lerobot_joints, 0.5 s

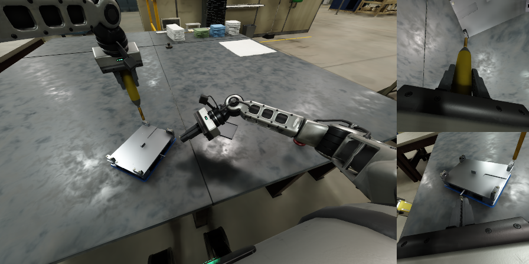R joints 43 46 -55 95 -64 57 -70, 442 -77 83, -1 88 -47, 100 1 -1, 2. L joints 110 7 -111 56 102 -76 57, 613 60 229, 30 5 -95, -17 99 -1, 34. Torso joints 348. Base. Head -18 47. Camera 116 -25 461, 65 -21 -73, -31 -95 0
{"right_j1.pos": 43.5, "right_j2.pos": 46.4, "right_j3.pos": -55.5, "right_j4.pos": 94.5, "right_j5.pos": -64.4, "right_j6.pos": 56.8, "right_j7.pos": -69.5, "right_grip.pos": 2, "left_j1.pos": 109.8, "left_j2.pos": 6.9, "left_j3.pos": -111.1, "left_j4.pos": 55.9, "left_j5.pos": 102.0, "left_j6.pos": -76.2, "left_j7.pos": 56.7, "left_grip.pos": 31, "t1.pos": 348.5, "forward.pos": 0.0, "left.pos": 0.0, "turn_left.pos": 0.0, "pan.pos": -18.2, "tilt.pos": 46.9}

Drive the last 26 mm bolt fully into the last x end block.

{"right_j1.pos": 43.5, "right_j2.pos": 46.4, "right_j3.pos": -55.5, "right_j4.pos": 94.5, "right_j5.pos": -64.4, "right_j6.pos": 56.8, "right_j7.pos": -69.5, "right_grip.pos": 0, "left_j1.pos": 109.9, "left_j2.pos": 7.2, "left_j3.pos": -111.1, "left_j4.pos": 56.4, "left_j5.pos": 101.9, "left_j6.pos": -76.3, "left_j7.pos": 56.8, "left_grip.pos": 0, "t1.pos": 348.4, "forward.pos": 0.0, "left.pos": 0.0, "turn_left.pos": 0.0, "pan.pos": -18.1, "tilt.pos": 46.9}
